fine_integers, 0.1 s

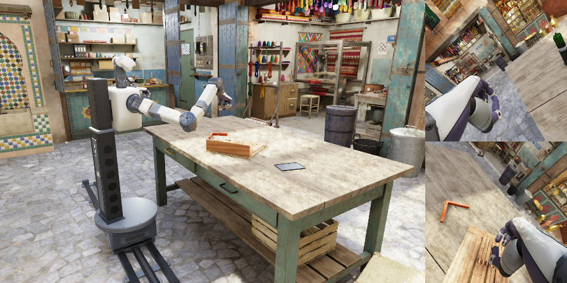R 558 -456 253, 0 0 -100, 99 17 0, 2, tips 17 35 106, 18 59 108, 6 43 74, -10 40 66, -21 39 60. L 480 464 250, 42 -7 -91, -89 16 -42, 0, tips 17 -41 106, 20 -50 107, 7 -44 64, -11 -43 57, -21 -41 52. Base. Camera -768 -1897 609, 62 73 -28, 76 -65 -1
55828,-45595,25252,20243,24018,-42,150,1742,3465,10624,1821,5921,10759,626,4310,7361,-956,4002,6570,-2144,3945,5964,48034,46419,25006,-18134,21620,-4802,0,1721,-4138,10563,1986,-4977,10686,667,-4442,6440,-1059,-4269,5693,-2105,-4120,5242,0,0,0

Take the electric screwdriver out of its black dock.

55755,-45932,25142,20259,24030,15,128,1746,3539,10628,1810,5910,10748,623,4318,7380,-959,4001,6579,-2140,3945,5973,47970,46128,25195,-18114,21606,-4758,0,1839,-4408,10404,1987,-4728,10497,665,-4442,6481,-1016,-4233,5720,-2059,-4033,5324,-475,-3252,-18
